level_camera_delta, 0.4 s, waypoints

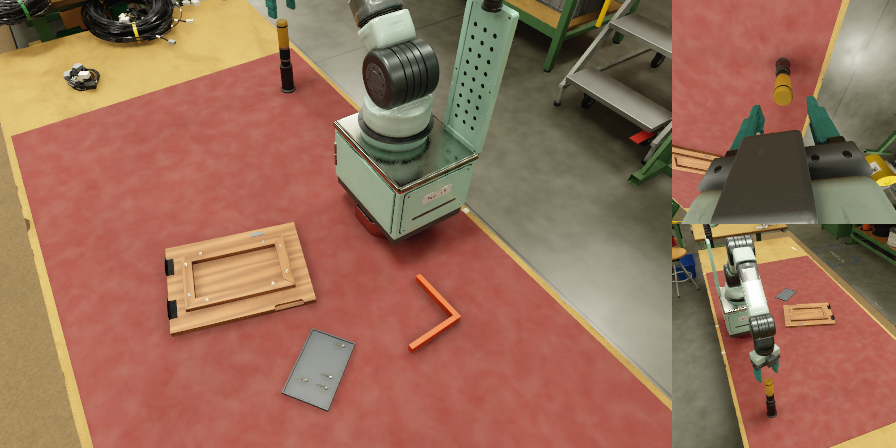R -161 662 1384, 0 100 0, 65 0 76, 62. Camera 1690, -1 76 65, 100 1 0

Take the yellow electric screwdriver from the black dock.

R497553504500500500494
